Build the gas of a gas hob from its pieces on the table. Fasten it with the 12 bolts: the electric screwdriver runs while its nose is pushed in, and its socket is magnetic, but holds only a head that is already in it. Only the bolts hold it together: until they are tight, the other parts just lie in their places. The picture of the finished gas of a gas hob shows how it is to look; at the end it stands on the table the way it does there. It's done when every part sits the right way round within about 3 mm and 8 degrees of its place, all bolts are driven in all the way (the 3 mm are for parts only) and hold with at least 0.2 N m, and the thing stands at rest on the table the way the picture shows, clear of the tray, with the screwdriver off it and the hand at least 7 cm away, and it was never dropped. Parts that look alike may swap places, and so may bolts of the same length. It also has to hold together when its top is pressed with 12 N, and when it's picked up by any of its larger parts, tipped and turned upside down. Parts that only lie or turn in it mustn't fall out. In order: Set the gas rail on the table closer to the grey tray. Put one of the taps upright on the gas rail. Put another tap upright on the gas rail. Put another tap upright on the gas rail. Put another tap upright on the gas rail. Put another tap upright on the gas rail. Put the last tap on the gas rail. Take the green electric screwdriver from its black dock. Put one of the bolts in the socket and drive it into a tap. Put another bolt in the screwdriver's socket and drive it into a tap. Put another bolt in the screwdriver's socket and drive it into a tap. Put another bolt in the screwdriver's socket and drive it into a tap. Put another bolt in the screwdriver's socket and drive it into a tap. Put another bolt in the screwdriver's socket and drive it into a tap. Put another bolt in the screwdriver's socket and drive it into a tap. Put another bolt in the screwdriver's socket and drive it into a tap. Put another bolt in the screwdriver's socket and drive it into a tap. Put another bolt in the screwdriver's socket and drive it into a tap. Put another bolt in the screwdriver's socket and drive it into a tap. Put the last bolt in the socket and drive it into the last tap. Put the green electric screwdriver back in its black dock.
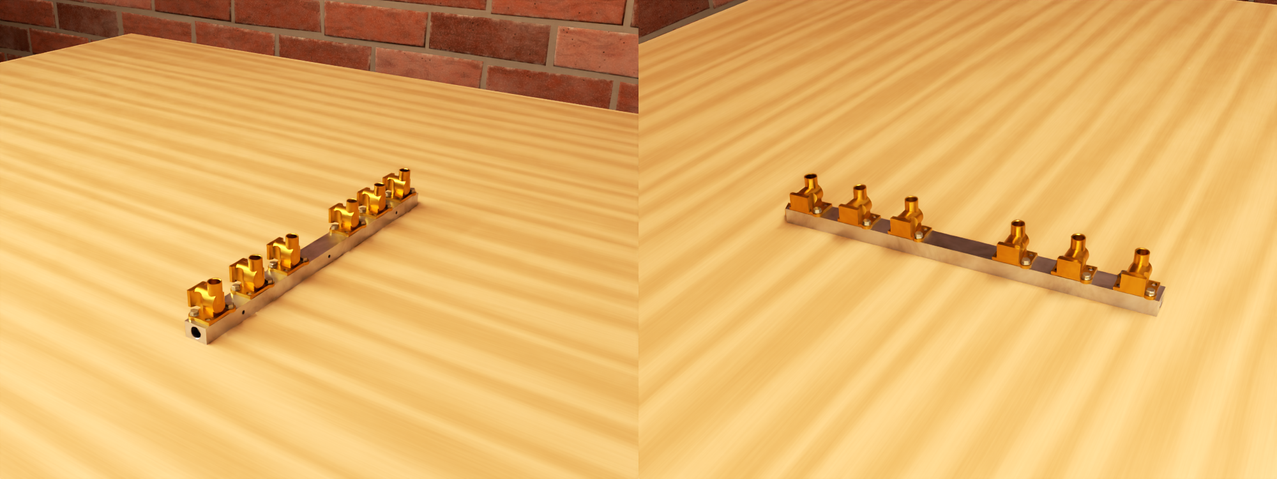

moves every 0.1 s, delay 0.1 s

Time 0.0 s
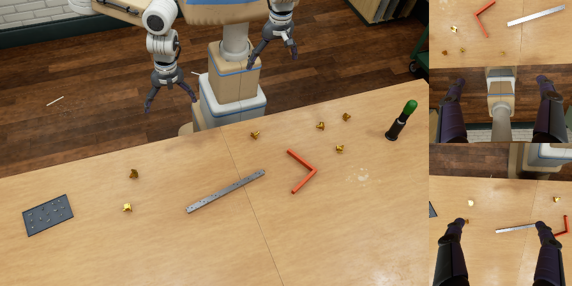C554 R465707438500600501596500529126t500426646i500574647e419626459 L542687464500600500404500470126t500575646i500426647e583602499

R501498502 L501499502
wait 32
B499495493
B497485478
B495473460
R495500501 B492465447
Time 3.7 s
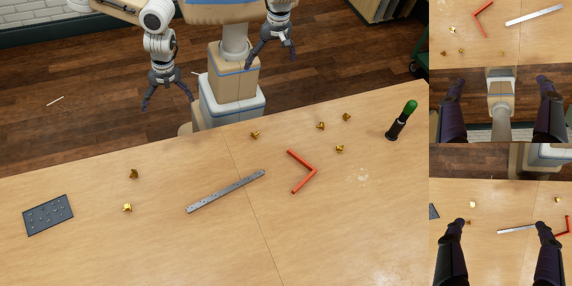C554 R460707440499600501597501526126t500426646i500574647e414626462 L539687464500600500404500473126t500575646i500426647e579602497

B491461442
B492463445
B494472457
B497484475
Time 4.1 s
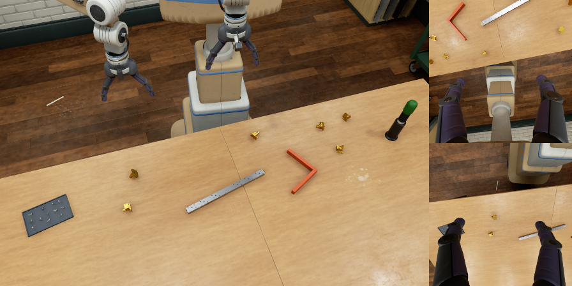C554 R427707449500600501599500511126t500426646i500574647e387626478 L508687461501600500401501488126t500575646i500426647e555601488

B499490485
B500484477
B500473460
B501464447
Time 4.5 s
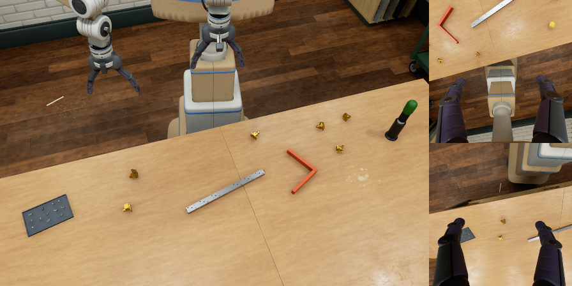C554 R417706454499600501600501504126t500426646i500574647e377626486 L499687460499600500400499495126t500575646i500426647e546601484

B501460441
B500463446
B500472458
B500485477
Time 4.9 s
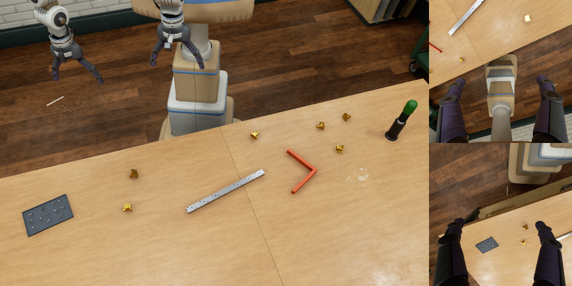C554 R385708468500600501599500489126t500426646i500574647e353626506 L466687461501600500401501510126t500575646i500426647e519602477

hold
hold
hold
hold
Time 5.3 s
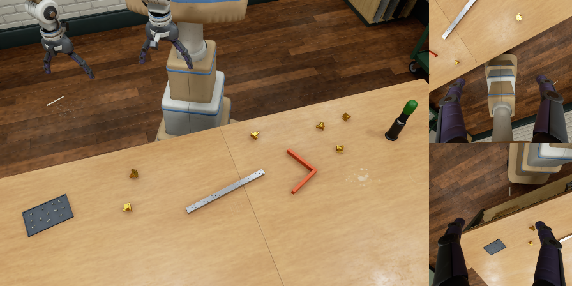C554 R381707472500600501599501485126t500426646i500574647e348626510 L462687462500600500401500514126t500575646i500426647e514601475

hold
hold
hold
hold
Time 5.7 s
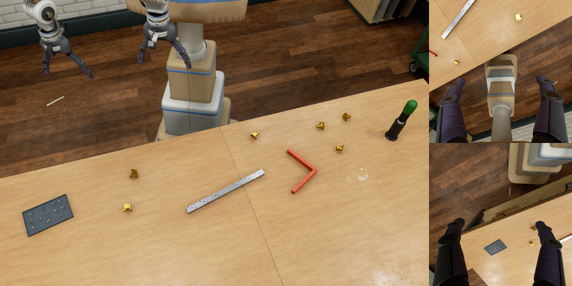C554 R379707472500600501599500485126t500426646i500574647e347626511 L460687463500600500401501514126t500575646i500426647e512602476

hold
hold
hold
R501501501 L502501501
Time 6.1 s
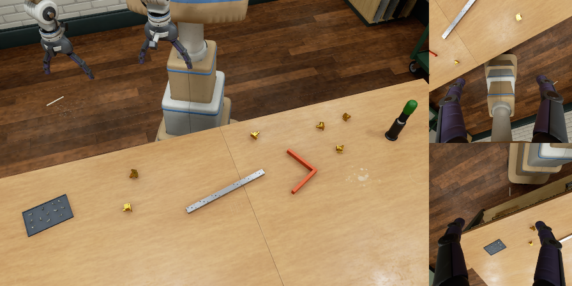C554 R380707472500600501599500485126t500426646i500574647e347626511 L461687462500600500401500514126t500575646i500426647e513602476

R502507501 L502507501e499510499
R502515501e501518499 L502515501e498520499
R501522501e500525499 L502523501e498528500
R501526501e500529499 L501527501e498531500
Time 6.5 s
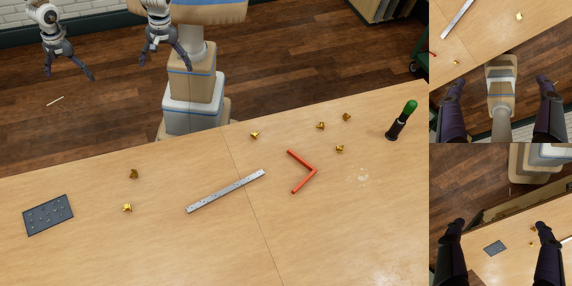C554 R380711472500600501599500485126t500426646i500574647e348629511 L461691462500600500401500514126t500575646i500426647e513605475

R501527501e500530499 L501528502e498532500
R501526502e501528499 L502526502e499531500
R501521502e501523500 L502521502e499527501
R502513501 L502513501e499519502
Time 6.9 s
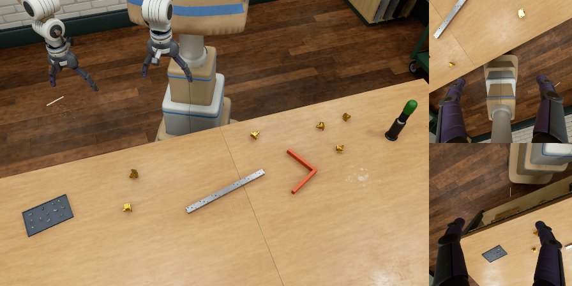C554 R380722472500600501599500485126t500426646i500574647e347641511 L461702462500600500401500514126t500575646i500426647e512617474

L502505501
hold
hold
hold
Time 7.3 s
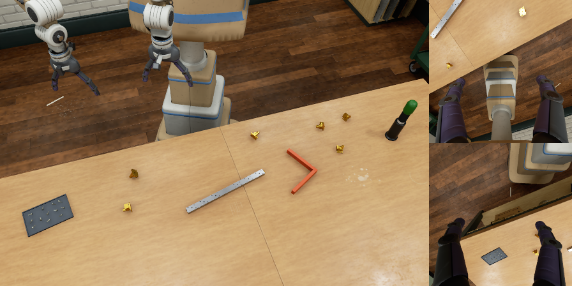C554 R380726472500600501599500485126t500426646i500574647e347645511 L461706462500600500401500514126t500575646i500426647e513622475

hold
hold
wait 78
L504502499500497501500
L508506495499493502500
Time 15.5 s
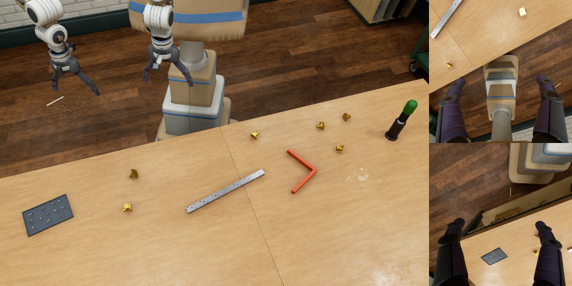C554 R380726472500600501599500485126t500426646i500574647e347645511 L461706462500600500401500514126t500575646i500426647e513622475

L515513489499485503500
L523520482498477505500t500499500i500501500
L528526477498472507500t500488500i500512500
L530529475498469508500
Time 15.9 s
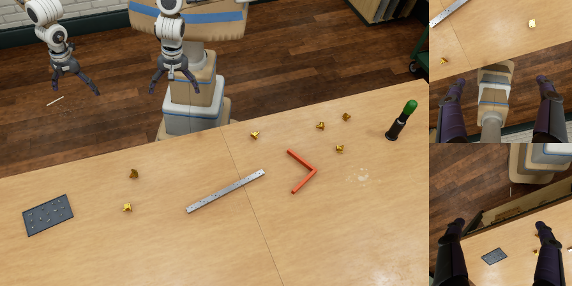C554 R380726472500600501599500485126t500426646i500574647e347645511 L467713456495600498401495490126t500574646i500427647e520626469

L530530475499468508500t500489500i500511500
L529529475500468509500t500493499i500510499
L529530474501468509500t500494500i500511500
L529530474501469509500t500495500i500511500
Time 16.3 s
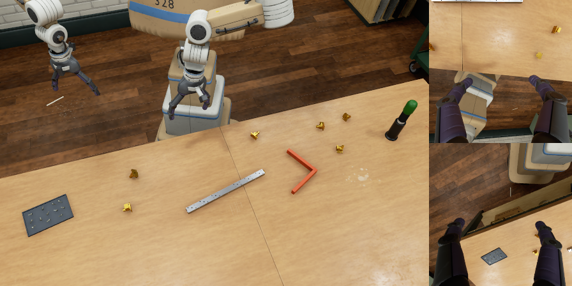C554 R380726472500600501599500485126t500426646i500574647e347645511 L479726445485599493417484447101t500560646i500442647e537637461

L530530473502468510500t500494500i500512500
L531529473502468511500t500493500i500512500
L530529474503469511500t500492500i500512500
L530529475504470511500t500492500i500512500
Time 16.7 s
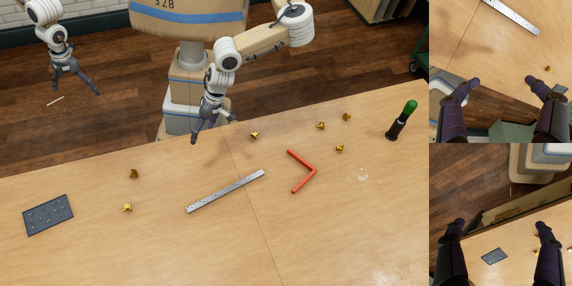C554 R380726472500600501599500485126t500426646i500574647e347646511 L490739433476596488452477415080t500552646i500456647e553650459

L530529475505470512500t500492500i500512500
L529529475505470512500t500492500i500511500
L530531474506469513500t500492500i500505500
L529530474507470513500t500490500i500505500
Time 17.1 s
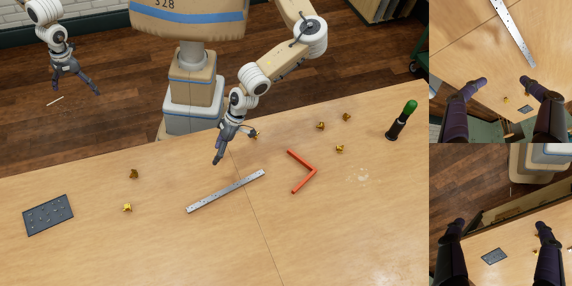C554 R380726472500600501599500485126t500426646i500574647e347646511 L501751422467593483496481402057t500542646i500469647e565662461

L528528475507472513500t500488500
L527527476508473513500t500497500i500506499
L522522481506478511500t500489498i500519495
L516515487504484508500t500482495i500529490
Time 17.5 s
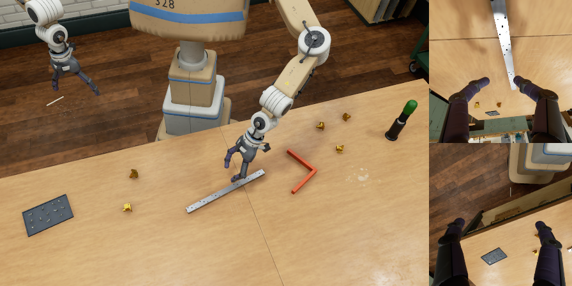C554 R380726472500600501599500485126t500426646i500574647e347646511 L512764411459589479537495407043t500533646i500473646e571674465

L509508493502491505500t500483495i500522492
L503502498501496502500t500503502i500486504
Lt500511504
hold
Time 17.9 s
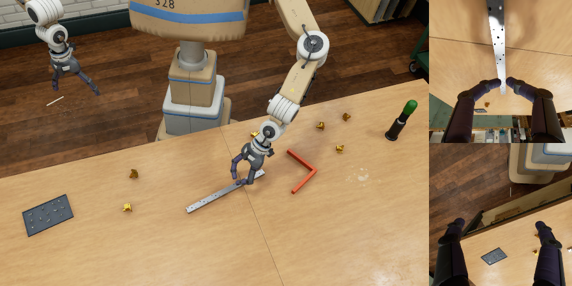C554 R380726472500600501599500485126t500426646i500574647e347646511 L516767408456587477547501412017t500521644i500488643e571678467

hold
L500498501t500501500i500497500
hold
hold
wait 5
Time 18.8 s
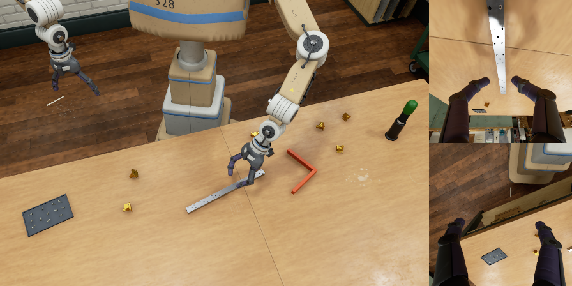C554 R380726472500600501599500485126t500426646i500574647e347646511 L515767408456587477547501412039t500528646i500472647e571678466

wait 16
L499500501t500498499i500503499
L497503499t500492498i500511497
L494506497t500487496i500519494
L491510495499499500500t500480494i500527490
L490513495t500484495i500522492
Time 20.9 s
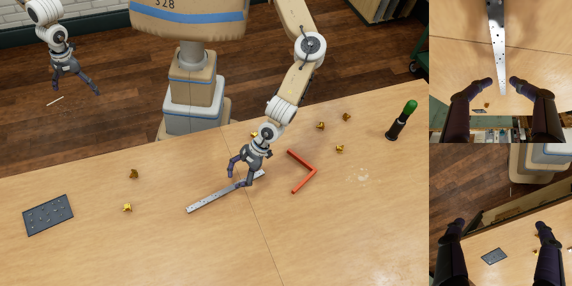C554 R380726472500600501599500485126t500426646i500574647e347646511 L514769407456587477547501412024t500522644i500481644e568679466

L493514496500499500500t500508503i500488505
L496513498t500514505
L498512500
L499510500
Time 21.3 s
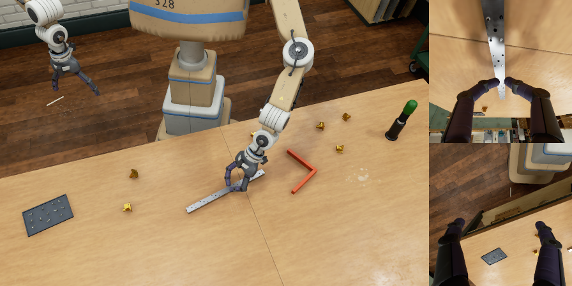C554 R380726472500600501599500485126t500426646i500574647e347645511 L511775405456587477548501412016t500519644i500486644e560683465

L499507501
L500504501
hold
L501499502
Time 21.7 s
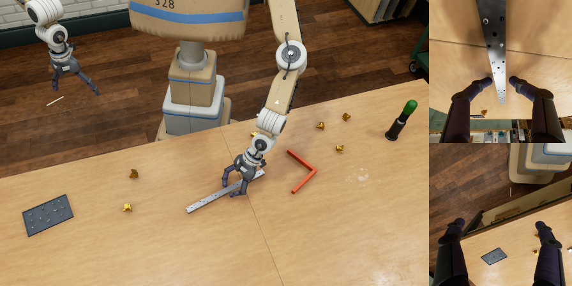C554 R380726472500600501599500485126t500426646i500574647e347645511 L510779404456587477548501412029t500523646i500477646e556686466

hold
Lt500501501
hold
Li500499501
Li500499500
hold
Lt500499500i500501500
Lt500496499i500506499
Lt500491497i500514496
